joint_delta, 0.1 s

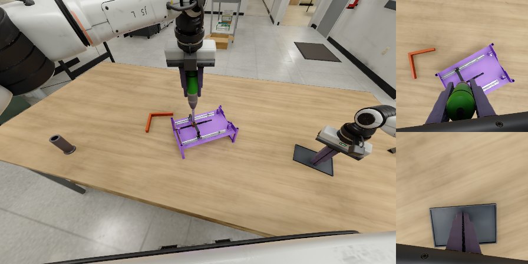R joints 38 82 -55 92 83 -74 -124, 382 -525 15, 0 0 -100, 75 67 0, 2. L joints 104 1 -92 60 -86 89 -126, 572 -25 256, 21 -2 -98, -8 -100 0, 36. Torso joints 333. Base. Head -5 50. Camera 147 -7 538, 64 -6 -76, -9 -100 0

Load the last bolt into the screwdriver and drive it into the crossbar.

R500498500499499501500498 L496501496506495495504464 B500500500
